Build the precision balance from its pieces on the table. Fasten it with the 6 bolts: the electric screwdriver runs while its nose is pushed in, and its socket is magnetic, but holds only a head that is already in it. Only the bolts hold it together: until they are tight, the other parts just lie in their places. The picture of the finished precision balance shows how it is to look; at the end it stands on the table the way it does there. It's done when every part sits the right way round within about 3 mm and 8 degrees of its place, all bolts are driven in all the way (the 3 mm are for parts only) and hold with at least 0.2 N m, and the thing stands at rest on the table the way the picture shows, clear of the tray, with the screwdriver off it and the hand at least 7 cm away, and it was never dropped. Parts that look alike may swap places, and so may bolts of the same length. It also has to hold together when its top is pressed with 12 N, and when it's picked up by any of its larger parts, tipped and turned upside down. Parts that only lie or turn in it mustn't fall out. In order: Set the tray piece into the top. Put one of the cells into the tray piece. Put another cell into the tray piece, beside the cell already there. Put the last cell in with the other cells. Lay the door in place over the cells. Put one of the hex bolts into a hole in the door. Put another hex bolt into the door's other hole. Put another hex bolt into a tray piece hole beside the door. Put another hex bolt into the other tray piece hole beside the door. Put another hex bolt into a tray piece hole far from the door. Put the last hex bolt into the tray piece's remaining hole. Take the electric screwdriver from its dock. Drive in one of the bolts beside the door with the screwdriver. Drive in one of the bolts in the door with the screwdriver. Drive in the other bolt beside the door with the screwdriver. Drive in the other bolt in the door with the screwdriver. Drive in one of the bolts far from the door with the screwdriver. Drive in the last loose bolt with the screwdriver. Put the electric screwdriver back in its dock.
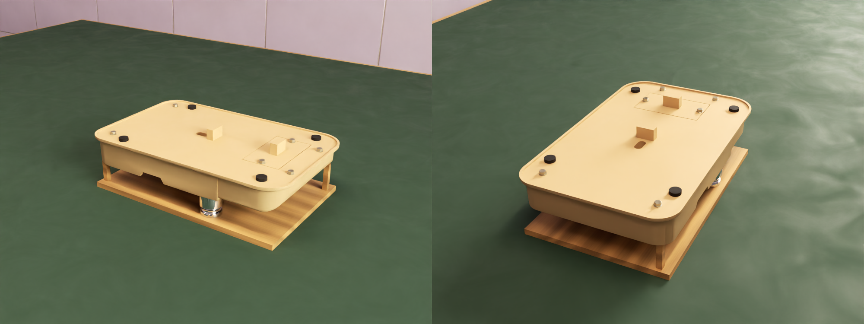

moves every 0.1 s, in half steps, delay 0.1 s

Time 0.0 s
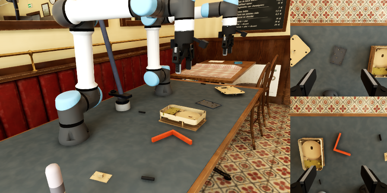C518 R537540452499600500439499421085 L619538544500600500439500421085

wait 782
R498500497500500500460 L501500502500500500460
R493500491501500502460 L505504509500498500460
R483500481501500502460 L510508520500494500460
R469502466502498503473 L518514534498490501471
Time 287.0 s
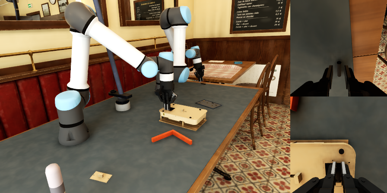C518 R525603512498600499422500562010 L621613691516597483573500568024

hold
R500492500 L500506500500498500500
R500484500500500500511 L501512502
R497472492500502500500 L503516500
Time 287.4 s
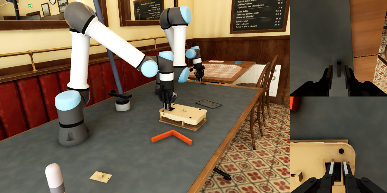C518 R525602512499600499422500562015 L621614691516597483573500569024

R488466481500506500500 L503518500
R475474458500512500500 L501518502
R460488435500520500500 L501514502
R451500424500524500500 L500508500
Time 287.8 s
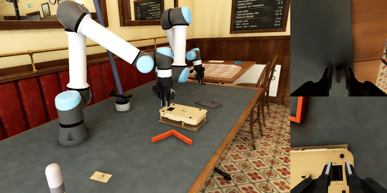C518 R521596505499600499426500568026 L622618691516597482573500569024

R446506418498526501500 L500502500500500500476
R444508414498528501500
R446506418498528501500
R447504415498528501500
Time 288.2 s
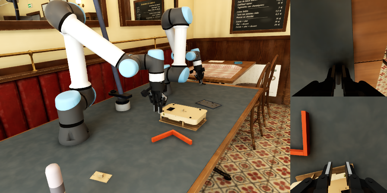C518 R509598487499600500442500581026 L622618691516597482573500569010

R448504416498526501500
R448506416498526501500
R446506413498526501500
R447506412498526501500
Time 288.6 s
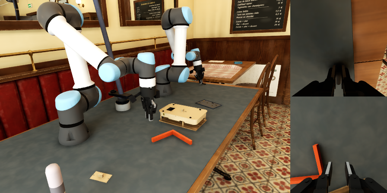C518 R497599469499600500459499591026 L622618691516597482573500569009

R450504412498526501500
R450504412497528502500
R448506414497528502500
R447508415498526501500
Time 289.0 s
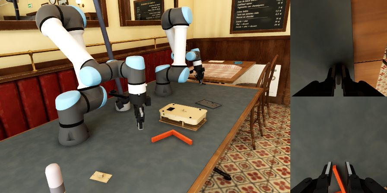C518 R486600450499600500479499598026 L622618691516597482573500569009

R447508415498526501500
R445508416498528501500
R446506418498526501500
R446504418497526502500
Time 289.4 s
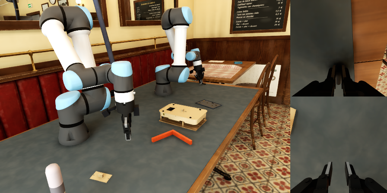C518 R474601432500600501499499600026 L622618691516597482573500569009

R447504415497528502500
R448504414498528501500
R450504415500526503500
R447506415500526503500
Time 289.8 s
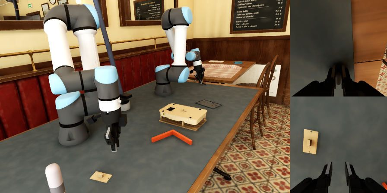C518 R463602414500600501520499598026 L622618691516597482573500569009

R448508419498524501500
R458518436498520501500
R474528460498514501500
R487530480
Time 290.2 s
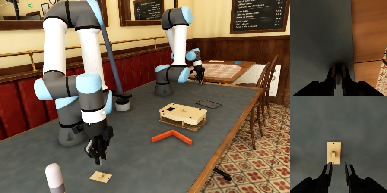C518 R453605399500600502535498593026 L622618691516597482573500569009

R496526495
R500514500
hold
hold
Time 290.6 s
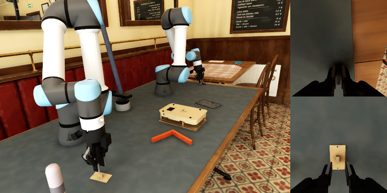C518 R452610398499600501537499593026 L622618691516597482573500569009

R500500500
hold
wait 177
L500494500
L500486500
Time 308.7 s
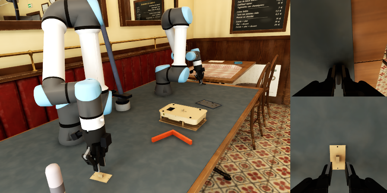C518 R452610398499600501537499593026 L622618691516597482573500569009

L498474491
L497466477500504500500
L495470451501510502500
L491476426502516503500
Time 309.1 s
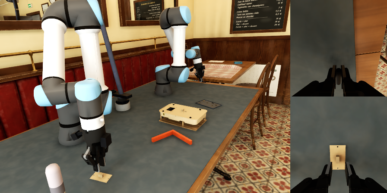C518 R452610398499600501537499593026 L621612687516597483574500567009

L487480411502518503500
L486480407502518503500
L485482405502520503500
L484482404501520502500
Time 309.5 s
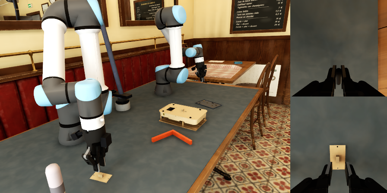C518 R452610398499600501537499593026 L618608668512598484582499557009

L482484405500518503500
L484482404501520502500
L485482405501520502500
L485482405502520503500
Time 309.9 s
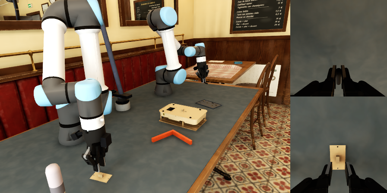C518 R452610398499600501537499593026 L615604647509598484590499544009

L483484407502520503500
L481484406501518502500
L479484405501518502500
L475486403501520502500
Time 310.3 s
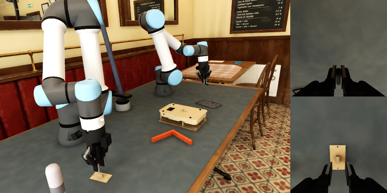C518 R452610398499600501537499593026 L611600626505599486595499531009

L471486404501522502500
L471486406501520502500
L469488410501520502500
L463492413501520502500
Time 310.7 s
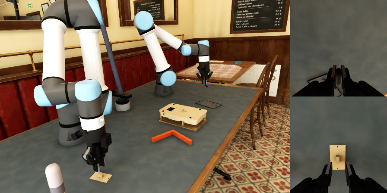C518 R452610398499600501537499593026 L605597606502599489599500515009

L457494412501520502500
L455492416501520502500
L451490417500520500500
L448492414500520500500
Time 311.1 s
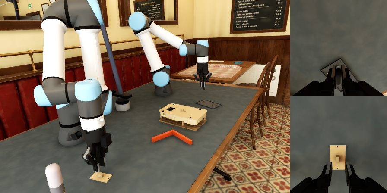C518 R452610398499600501537499593026 L595595587500600491600500500009

L447494415501520502500
L442494416501522502500
L440494420503522500500
L440496425503520500500
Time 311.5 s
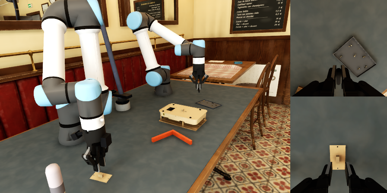C518 R452610398499600501537499593026 L583594569500600494599499484009

L438498426501518502500
L435502426501520502500
L435502429500520500500
L433500430500518500500
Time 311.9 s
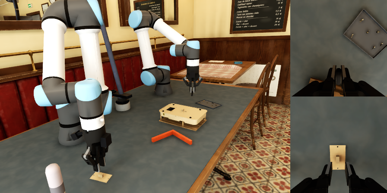C518 R452610398499600501537499593026 L569594553499600497595500469009

L432498431503518500500
L427500432503520500500
L429502434500520500500
L429502431500520500500
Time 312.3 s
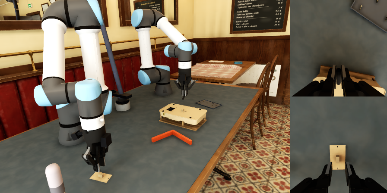C518 R452610398499600501537499593026 L553594538500600499590500456009

L432502431503518500500
L435500432503518500500
L444502440500518500500
L455506451500514500500
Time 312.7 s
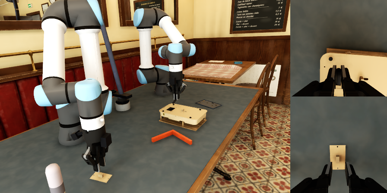C518 R452610398499600501537499593026 L538593523501600502582500443009

L471512469500508500500
L487518487
L499512496
L502506499
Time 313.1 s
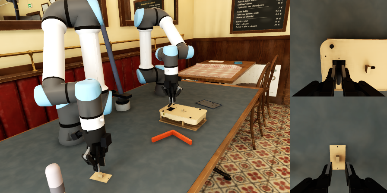C518 R452610398499600501537499593026 L533596518502600502579500439009

hold
hold
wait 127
L501504502
L502510503
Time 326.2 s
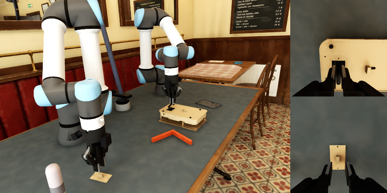C518 R452610398499600501537499593026 L533597518501600502579500439009

L502518503501500502500
L501520502
L500520500
L500516500
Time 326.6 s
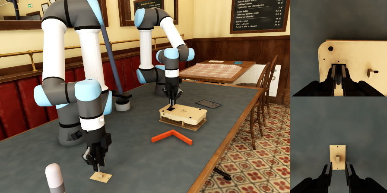C518 R452610398499600501537499593026 L534600518501600502579501439009

L500512500
L499508498
L499506498
hold
